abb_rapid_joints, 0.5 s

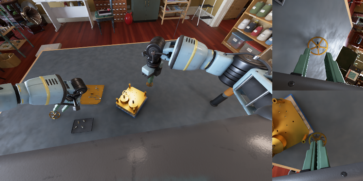R joints 98 31 -82 91 -100 92 26, 523 -153 152, -2 0 -100, 55 -84 -1, 2. L joints 102 34 -119 82 -111 104 -106, 464 398 59, -23 75 -62, -21 58 79, 31. Torso joints 449. Camera 160 -11 593, 57 -9 -82, -15 -99 0
T_ROB_R: MoveAbsJ [98.1,31.4,-82.2,91.0,-100.4,91.6,25.7], vmax, fine, tool0;
T_ROB_R: g_MoveTo 2.3;
T_ROB_L: MoveAbsJ [102.1,34.5,-119.0,82.4,-111.5,104.5,-106.5], vmax, fine, tool0;
T_ROB_L: g_MoveTo 31.1;
Set_torso [449.2];

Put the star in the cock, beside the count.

T_ROB_R: MoveAbsJ [101.6,13.2,-83.8,74.0,-98.7,92.3,-8.7], vmax, fine, tool0;
T_ROB_R: g_MoveTo 0.0;
